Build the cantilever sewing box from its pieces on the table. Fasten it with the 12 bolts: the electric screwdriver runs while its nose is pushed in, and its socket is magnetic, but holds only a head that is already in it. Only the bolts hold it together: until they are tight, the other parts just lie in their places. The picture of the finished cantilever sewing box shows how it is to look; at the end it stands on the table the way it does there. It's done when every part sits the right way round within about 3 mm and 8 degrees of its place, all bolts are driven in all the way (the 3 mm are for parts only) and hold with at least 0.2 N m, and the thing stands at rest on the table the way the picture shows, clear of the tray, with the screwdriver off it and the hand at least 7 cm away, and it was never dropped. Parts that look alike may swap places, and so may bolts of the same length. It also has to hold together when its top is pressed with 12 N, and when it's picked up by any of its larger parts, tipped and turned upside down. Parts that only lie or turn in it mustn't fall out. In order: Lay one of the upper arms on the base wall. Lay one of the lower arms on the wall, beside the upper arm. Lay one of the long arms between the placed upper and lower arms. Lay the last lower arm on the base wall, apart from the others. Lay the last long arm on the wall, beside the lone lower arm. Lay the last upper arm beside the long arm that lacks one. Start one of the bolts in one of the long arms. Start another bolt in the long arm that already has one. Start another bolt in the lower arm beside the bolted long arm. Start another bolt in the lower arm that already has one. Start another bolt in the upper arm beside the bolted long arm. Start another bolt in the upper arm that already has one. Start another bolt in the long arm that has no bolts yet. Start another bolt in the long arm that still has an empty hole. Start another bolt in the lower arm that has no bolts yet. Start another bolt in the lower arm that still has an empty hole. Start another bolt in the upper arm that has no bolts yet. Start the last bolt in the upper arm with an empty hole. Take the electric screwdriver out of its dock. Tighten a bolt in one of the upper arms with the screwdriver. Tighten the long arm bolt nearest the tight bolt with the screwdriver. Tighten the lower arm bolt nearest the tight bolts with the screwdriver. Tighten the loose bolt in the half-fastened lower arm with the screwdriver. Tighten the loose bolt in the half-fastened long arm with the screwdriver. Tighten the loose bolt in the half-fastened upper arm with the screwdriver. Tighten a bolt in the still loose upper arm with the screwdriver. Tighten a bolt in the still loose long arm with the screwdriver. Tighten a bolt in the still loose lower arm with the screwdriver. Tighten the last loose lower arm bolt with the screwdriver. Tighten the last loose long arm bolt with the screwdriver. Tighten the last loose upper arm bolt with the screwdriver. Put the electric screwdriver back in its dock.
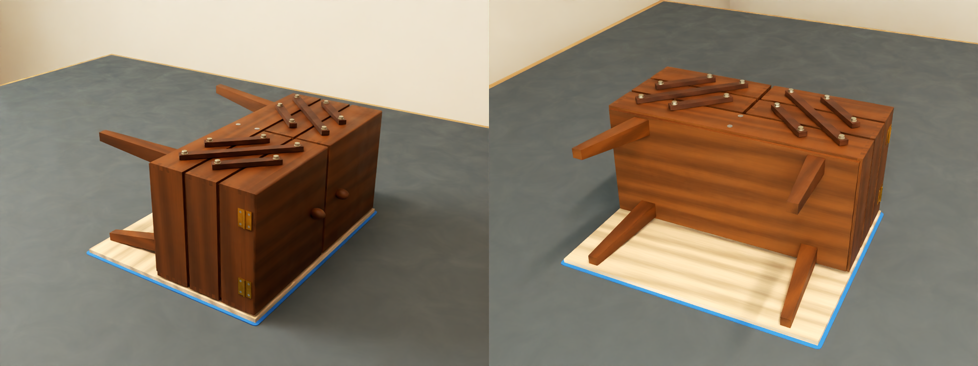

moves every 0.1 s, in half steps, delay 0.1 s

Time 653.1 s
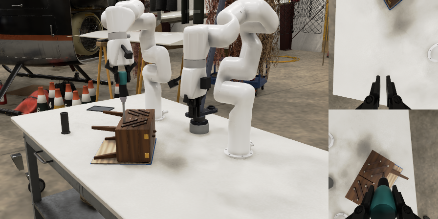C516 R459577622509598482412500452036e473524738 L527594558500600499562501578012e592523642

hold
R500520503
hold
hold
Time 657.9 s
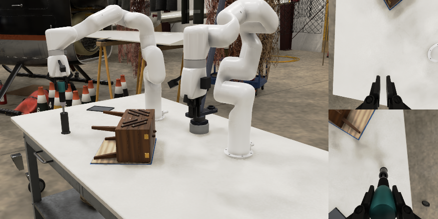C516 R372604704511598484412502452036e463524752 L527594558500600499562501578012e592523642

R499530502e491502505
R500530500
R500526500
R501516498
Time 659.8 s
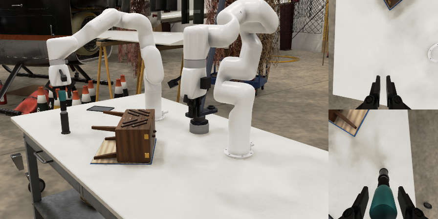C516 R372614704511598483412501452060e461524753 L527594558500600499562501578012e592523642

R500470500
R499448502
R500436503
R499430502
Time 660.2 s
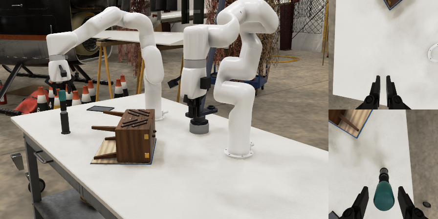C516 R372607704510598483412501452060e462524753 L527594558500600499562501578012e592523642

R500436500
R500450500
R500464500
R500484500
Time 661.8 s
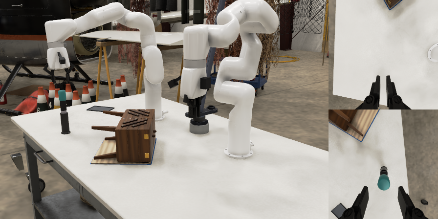C516 R372593704511598483412501452060e464523753 L527594558500600499562501578012e592523642

done
